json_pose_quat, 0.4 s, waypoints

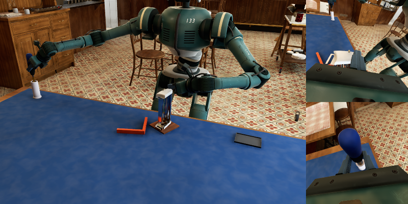R 447 -758 184, 0 -78 -63, -100 0 0, 34. L 393 72 210, -38 -86 -35, -92 40 0, 0. Base. Camera 1423 457 670, -81 -37 -44, -42 91 1
{"right": {"position": [0.447, -0.758, 0.184], "rotation": [0.304, 0.640, -0.637, 0.303], "gripper": 0.034}, "left": {"position": [0.393, 0.072, 0.210], "rotation": [0.479, 0.450, -0.687, 0.312], "gripper": 0.000}, "base": [0.000, 0.000, 0.000]}

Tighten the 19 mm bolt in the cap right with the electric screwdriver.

{"right": {"position": [0.449, -0.747, 0.325], "rotation": [0.280, 0.686, -0.588, 0.323], "gripper": 0.000}, "left": {"position": [0.393, 0.073, 0.210]}}
